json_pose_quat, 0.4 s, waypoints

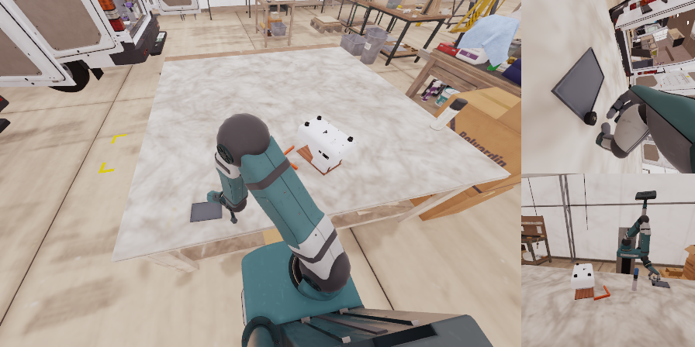R 453 285 43, 55 -12 -82, 29 95 6, 4, tips 18 33 106, 18 61 108, 6 43 73. Base. Camera 12 161 788, 59 -10 -80, -17 -99 0
{"arm": {"position": [0.453, 0.285, 0.043], "rotation": [0.296, 0.150, 0.943, -0.018], "gripper": 0.004, "thumb": [0.018, 0.033, 0.106], "index": [0.018, 0.061, 0.108], "middle": [0.006, 0.043, 0.073]}, "base": [0.000, 0.000, 0.000]}

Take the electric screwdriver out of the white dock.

{"arm": {"position": [0.455, 0.283, 0.045], "rotation": [0.146, 0.285, 0.947, -0.034], "thumb": [0.018, 0.034, 0.106], "index": [0.018, 0.060, 0.108], "middle": [0.006, 0.043, 0.074]}}
